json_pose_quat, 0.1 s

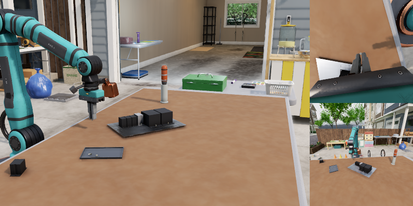R 492 -105 63, 0 0 -100, -94 34 0, 6. Camera 1116 -1372 475, -25 94 -25, 97 26 0
{"arm": {"position": [0.492, -0.105, 0.063], "rotation": [0.002, -0.573, 0.819, -0.001], "gripper": 0.006}}

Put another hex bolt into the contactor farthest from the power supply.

{"arm": {"position": [0.493, -0.089, 0.063], "rotation": [-0.023, -0.645, 0.763, -0.019], "gripper": 0.000}}
